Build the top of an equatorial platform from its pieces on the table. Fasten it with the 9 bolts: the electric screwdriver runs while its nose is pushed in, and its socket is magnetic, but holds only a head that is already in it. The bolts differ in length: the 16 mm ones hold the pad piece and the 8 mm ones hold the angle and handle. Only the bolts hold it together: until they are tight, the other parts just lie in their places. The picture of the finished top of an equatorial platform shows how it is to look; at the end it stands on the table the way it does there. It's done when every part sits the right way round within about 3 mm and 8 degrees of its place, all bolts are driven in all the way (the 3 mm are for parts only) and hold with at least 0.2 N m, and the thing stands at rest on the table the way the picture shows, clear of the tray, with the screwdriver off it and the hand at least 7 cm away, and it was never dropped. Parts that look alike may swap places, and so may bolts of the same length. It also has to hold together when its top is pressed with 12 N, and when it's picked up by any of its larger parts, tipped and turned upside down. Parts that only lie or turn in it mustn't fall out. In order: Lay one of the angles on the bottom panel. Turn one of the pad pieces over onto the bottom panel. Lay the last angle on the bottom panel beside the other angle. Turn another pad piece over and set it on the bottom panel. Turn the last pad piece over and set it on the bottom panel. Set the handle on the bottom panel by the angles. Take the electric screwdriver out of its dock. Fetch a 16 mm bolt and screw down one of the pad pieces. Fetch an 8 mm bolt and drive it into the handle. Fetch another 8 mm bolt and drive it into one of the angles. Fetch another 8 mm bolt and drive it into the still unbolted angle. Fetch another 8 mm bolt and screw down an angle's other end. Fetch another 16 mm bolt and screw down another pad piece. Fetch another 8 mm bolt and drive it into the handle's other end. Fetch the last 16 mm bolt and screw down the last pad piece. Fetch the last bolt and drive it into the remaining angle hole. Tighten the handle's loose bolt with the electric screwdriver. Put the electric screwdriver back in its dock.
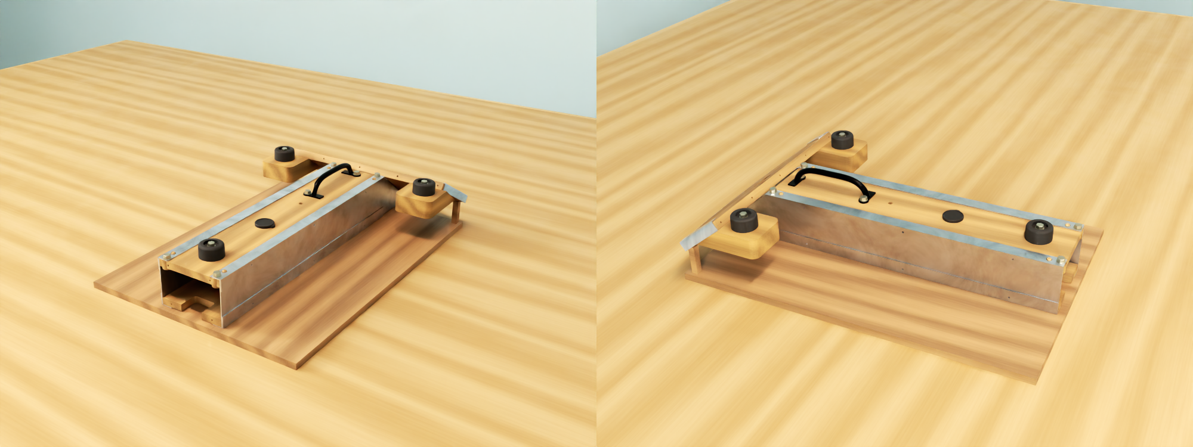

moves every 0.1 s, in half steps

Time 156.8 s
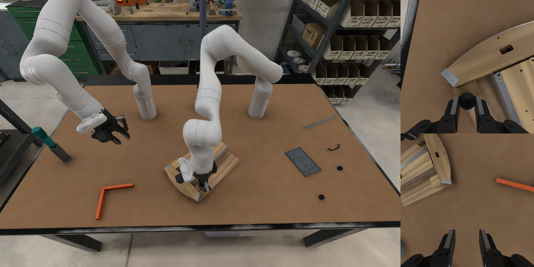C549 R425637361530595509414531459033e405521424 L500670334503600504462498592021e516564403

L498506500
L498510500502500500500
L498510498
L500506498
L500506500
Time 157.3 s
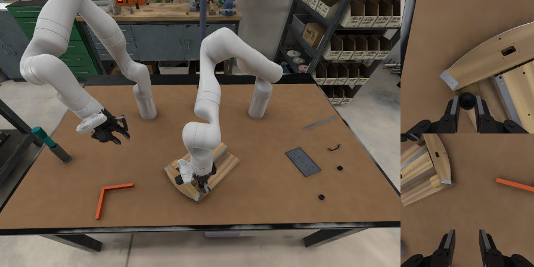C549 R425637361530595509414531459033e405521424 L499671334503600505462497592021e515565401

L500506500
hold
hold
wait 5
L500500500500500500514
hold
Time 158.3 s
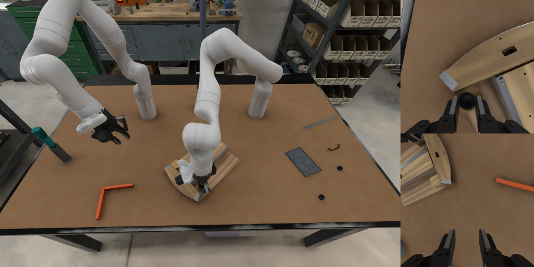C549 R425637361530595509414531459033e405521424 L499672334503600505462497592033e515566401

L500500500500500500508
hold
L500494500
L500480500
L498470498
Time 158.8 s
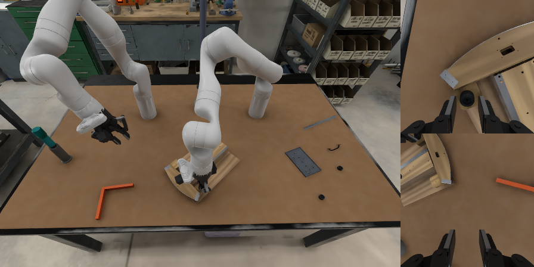C549 R425637361530595509414531459033e405521424 L499670334503600505462497592031e516565402

L498468498
L500478500
hold
hold
hold
L500500500
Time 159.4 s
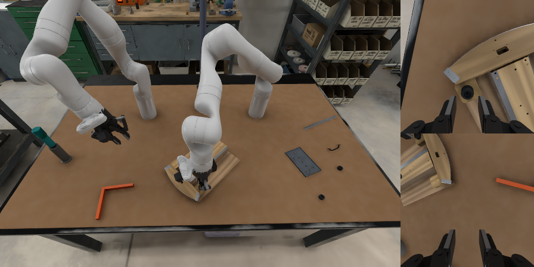C549 R425637361530595509414531459033e405521424 L499666334503600505462497592031e517563402

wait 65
L500498500
L502482502
L508464506
L532460519
L561474537500500500480
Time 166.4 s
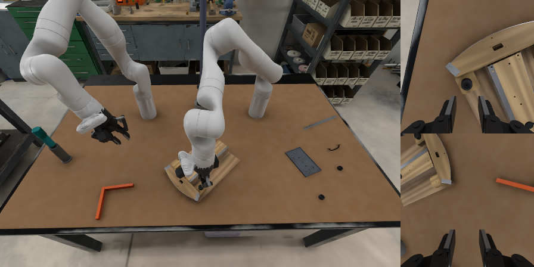C549 R425637361530595509414531459033e405521424 L502660336503600504462497592031e519558405

L581488547500498500500
L587492553
L591496557
L591496557
L589496557
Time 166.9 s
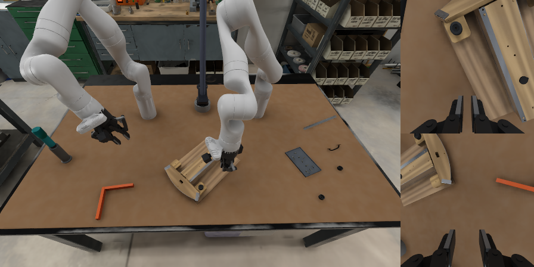C549 R425637361530595509414531459033e405521424 L525658349503600504461497592011e529543415

L591498555
L591498553
L591498555500498498500
L591496555e542466527
L589494557
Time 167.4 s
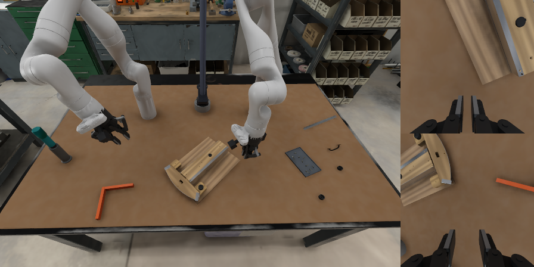C549 R425637361530595509414531459033e405521424 L549658364503600504461497592011e541532422

L591496555
L591496555500498498500
L593498553
L591498555
L591498555
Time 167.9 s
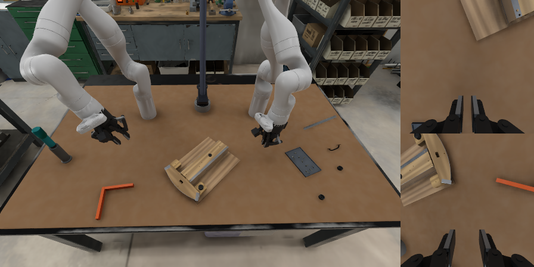C549 R425637361530595509414531459033e405521424 L573657379503600504460497592011e556524427

L591498555500498500500
L589498553
L589496553
L591498555
L593498555502498498500
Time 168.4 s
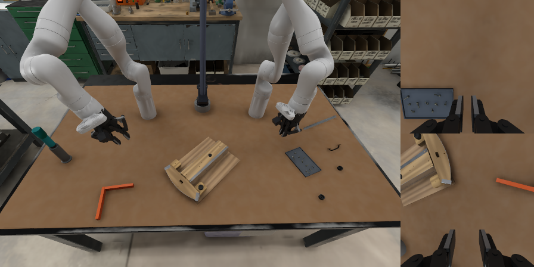C549 R425637361530595509414531459033e405521424 L597656393502600504459498591011e571519432

L591498555
L591496553500498498500
L591498555
L593498553
L593496553
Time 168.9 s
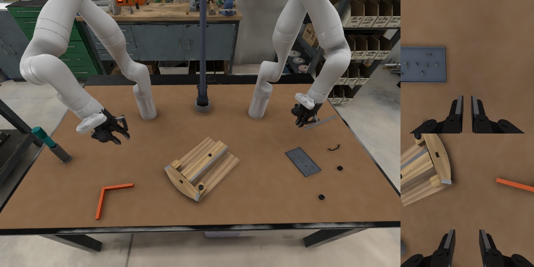C549 R425637361530595509414531459033e405521424 L621656408503600504458498591011e582518432

L591496553
L589498555
L589500557502498498500
L593498555
L591498555500498500500
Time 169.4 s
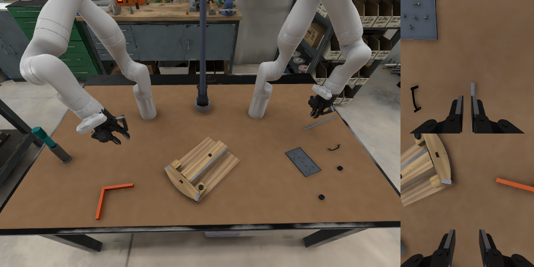C549 R425637361530595509414531459033e405521424 L645655423503600505458497590011e594520426

L591498553
L591498553e570522471
L591498555
L591498557500498498500
L591498555
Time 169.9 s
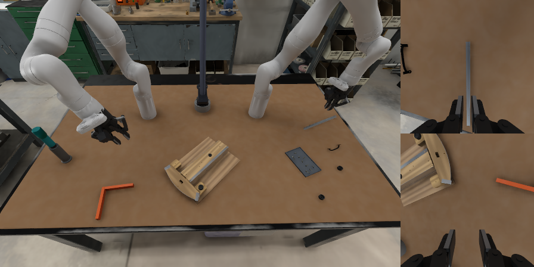C549 R425637361530595509414531459033e405521424 L670654437503600505457497590011e614526419

L589502553
L571518543
L548536527500498500500
L526540514
L510534506
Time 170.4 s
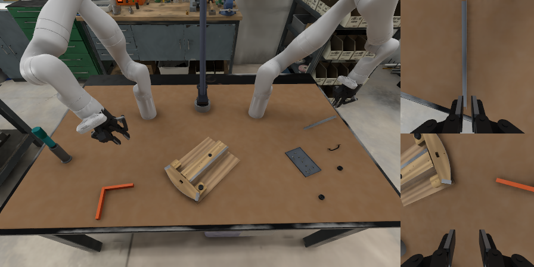C549 R425637361530595509414531459033e405521424 L686660447502600505456497590011e632534418

L500524500
L498514498
L498506500
L498502500
hold
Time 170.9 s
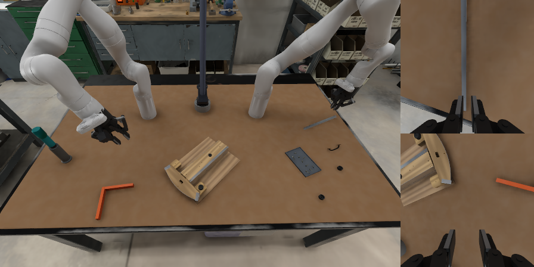C549 R425637361530595509414531459033e405521424 L686664447503600505456497590011e634535418

hold
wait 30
L498504498
L492514496
L482528492
L476540486
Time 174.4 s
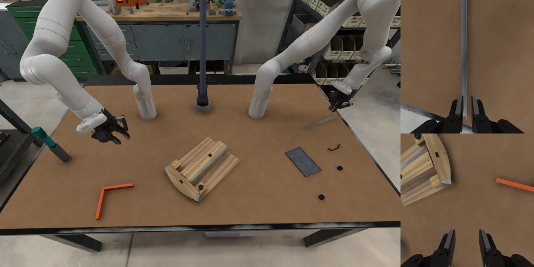C549 R425637361530595509414531459033e405521424 L683668445503600505456497590011e634535417

L472546484
L470548482
L472546486
L478538490
L486526496
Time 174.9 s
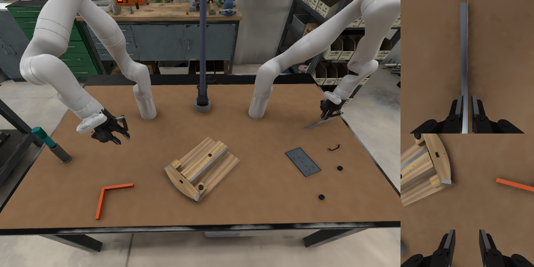C549 R425637361530595509414531459033e405521424 L677679442503600505456497590011e638539415

L492520496
L496518498
L500516498
L500516500
L500514498
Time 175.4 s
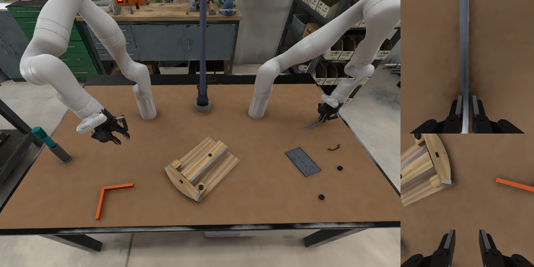C549 R425637361530595509414531459033e405521424 L676684441503600505456497590011e641541415

L498510500
hold
hold
hold
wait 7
L500500500500500500489
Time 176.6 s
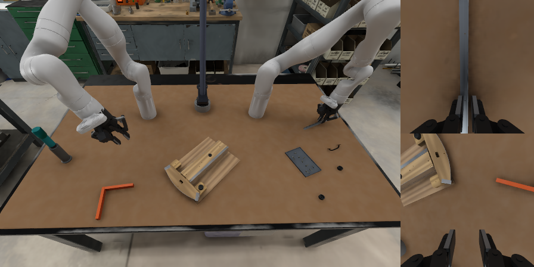C549 R425637361530595509414531459033e405521424 L676685441503600505456497590011e642541415

hold
hold
hold
hold
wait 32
R502500500 L500498500
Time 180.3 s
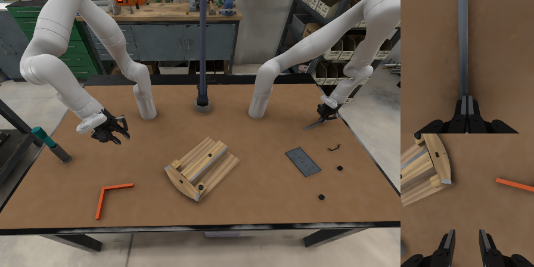C549 R425637361530595509414531459033e405521424 L676685441503600505456497590000e642541415

R518500502500502500500 L500482500
R538498501500504502487 L498462498
R564498503500506502500 L484446492500496504500e452476487
R582498505502510502500 L466442483502492512500
R598498508502512504500 L440452471502488520500
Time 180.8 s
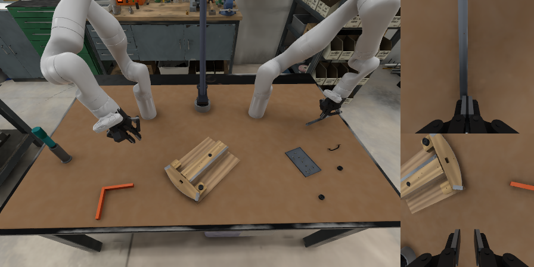C549 R440636362530595508411531465020e409520424 L671673439499600505452495588000e632536413

R602496508500512504500 L417470461504482526500
R604496506500512502500 L405484458506478530500
R602494504500512502500 L401488456507478532500
R602496504498512502500 L401488456509478532500
R602498506498512502500 L401486456509478532500
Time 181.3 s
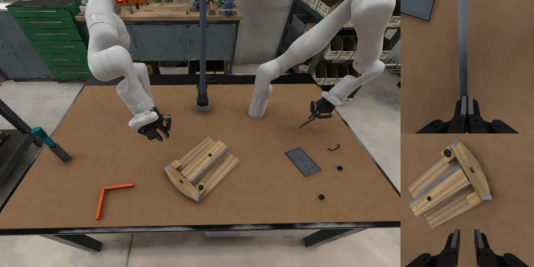C549 R467636363527596505407528475020e417519424 L646668427472596507439477576000e623536405

R602498506500512502500 L401486456511478532500
R604498504500510502500 L399488456511480532500
R604498504500512502500 L399488454513480532500
R602496504500512502500 L403486454513480532500
R602496504500512502500 L403486454513480532500e485526460
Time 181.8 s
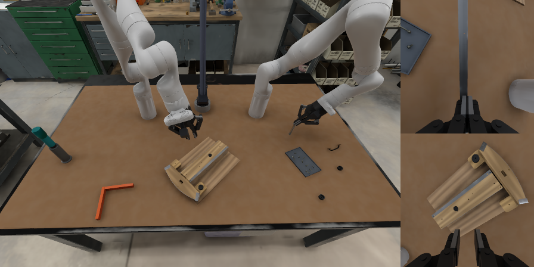C549 R494635364525597503404526486020e428521419 L621663414446584509436452560000e617540396

R604498506498512502500 L401488456514482530500
R604498506498512502500 L401486456514482530500
R602498504500512502500 L401486456517482532500
R602498504500512502500 L401486456517482532500
R602498506498512502500 L401486456518484530500
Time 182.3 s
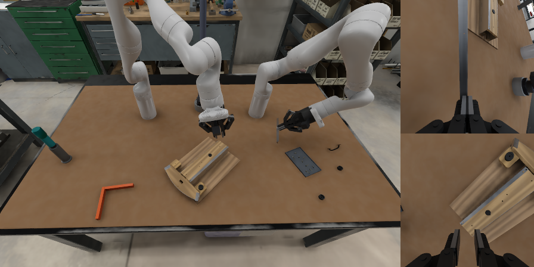C549 R522634366523597500403523497020e444526412 L595659402425565510444428541000e612547386

R600500506498512502500 L403486456518486530500
R594508506500510502500 L403484456518486530500
R574526505500508500500 L403484456520486530500
R552542501498506500500 L403486458520488530500
R528542498 L403486456520488530500e471550454
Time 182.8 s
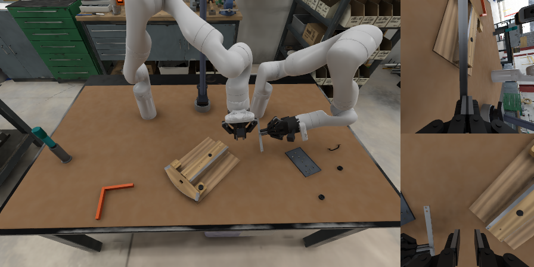C549 R542641367521598498402521504020e461534409 L571655389410541512461410520000e605555376

R514532500 L405486456522488530500
R502520496 L413488459520492528500
R502516498 L425490463516492524500
L444492471512494518500e494524484
L462494481508496512500e512508496
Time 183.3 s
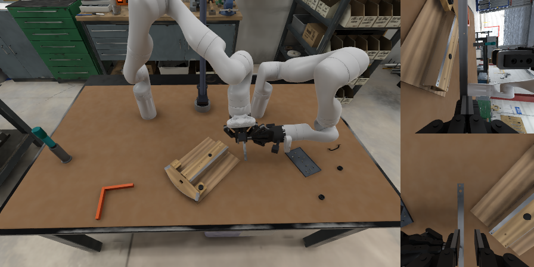C549 R543645366522598497403522504020e464536407 L552652379403520512480402503000e598566368

L480496488506496508500
L488498492
R500500500
L496500498500500500500
hold
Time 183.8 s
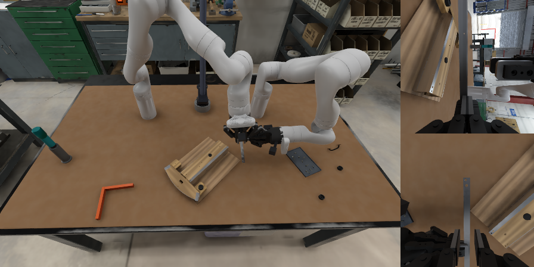C549 R543645366522598497403522504020e463535407 L550651378402518511482402501000e599566367

hold
hold
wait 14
R500512502500500496500
R502524502500500492500
R504530500
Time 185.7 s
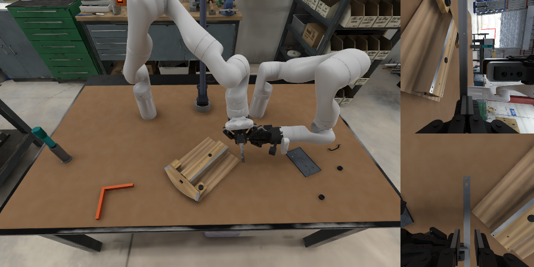C549 R543648367525597497403525504020e463535407 L550652378402518511482402501000e599566367

R504524500500500494500
R504520502
R504516500
R506512500
R504512500
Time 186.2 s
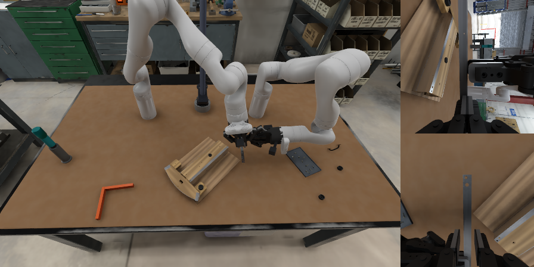C549 R544653367527596497404527504020e464537405 L550652378402518511482402501000e599566367

hold
hold
hold
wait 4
R500500500500498500488
hold
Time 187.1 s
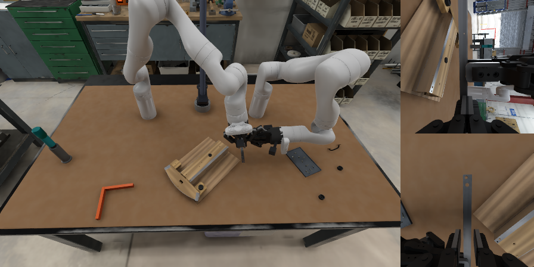C549 R544653367527596497404527503010e464537404 L550652378402518511482402501000e599566367

R500500498500500500500
hold
hold
R500500500500500500497
hold
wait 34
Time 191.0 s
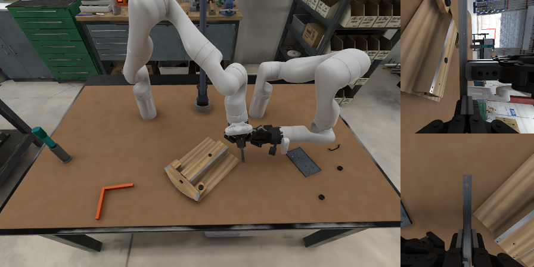C549 R544653367527596498404527503009e464537404 L550652378402518511482402501000e599566367

L500500500500500500514
L500500500500500500504
hold
hold
hold
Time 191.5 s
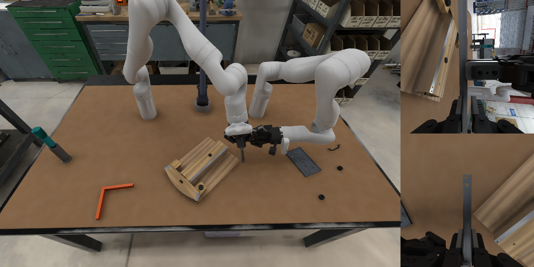C549 R544653366527596497404527503009e464537404 L550652378402518511482402501010e599566367

hold
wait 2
L502500500
L518498500
L538496495
L560494487496500494500
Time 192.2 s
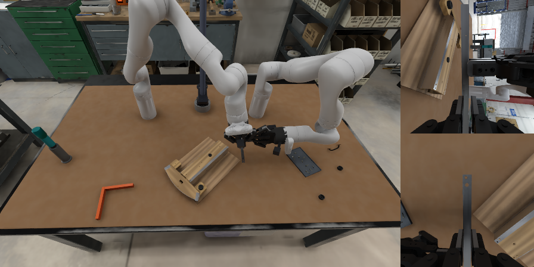C549 R544653366527596497404527503009e464537404 L555651377402518511482402501010e602566368

R498502500500502500500 L572494479492502486523
R482504498502508502500 L581500463484506474500
R462508497504514504500 L585508449477508464500
R434514493508526508500 L585512441475510456500
R412520493510534512500 L585514439473512452500
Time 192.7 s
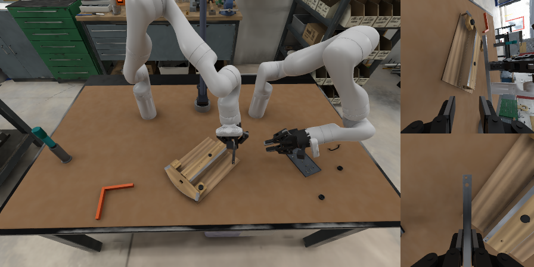C549 R534656366523597498404523518009e462536405 L576652366413548511455413519033e602556375

R400522494510540514500 L585514437473516452500
R398522494508542514500 L587516435475518452500
R396522494508542514500 L583516435477518450500
R396524496508542514500 L585514433479520450500
R400522494506540514500e484492500 L585514433481522450500
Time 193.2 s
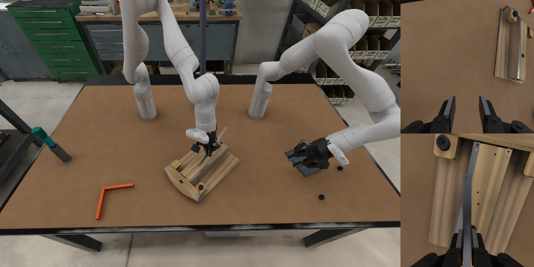C549 R507662364510599499417509555009e457532408 L598656350443581509429445545033e594548380

R410524493504536514500 L587514433483522450500
R430532495502528510500 L587514433485524450500e454508491
R458538497502516506500 L587514433487526450500
R480538498502508504500 L585518435489526450500
R492532500 L583518435491526452500
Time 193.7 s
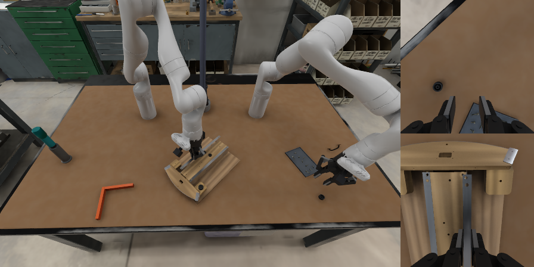C549 R493671363504600500428503569009e457533406 L620661334485599507426484566033e584551378

R498522502 L565532449493522462500
R500516502 L543546465496514472500
L524550484498506484500
R500504500 L504540494
R500500500 L498528502
